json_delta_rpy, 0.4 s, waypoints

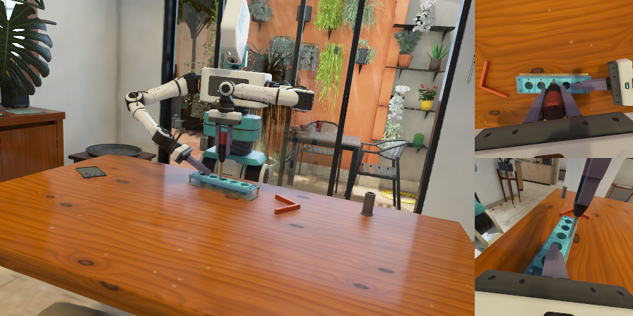R 364 28 65, -16 86 -49, 98 18 0, 0. L 398 103 180, -2 1 -100, 2 -100 -1, 34. Base. Camera 1725 634 500, -92 -32 -23, -35 93 10

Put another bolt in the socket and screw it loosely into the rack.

{"right": {"position": {"x": 0.5, "y": -0.4, "z": -3.2}, "rotation": {"roll": -0.3, "pitch": -0.3, "yaw": -0.2}, "grip": 0.02}, "left": {"position": {"x": 0.9, "y": 1.6, "z": -1.7}, "grip": 0.00}}
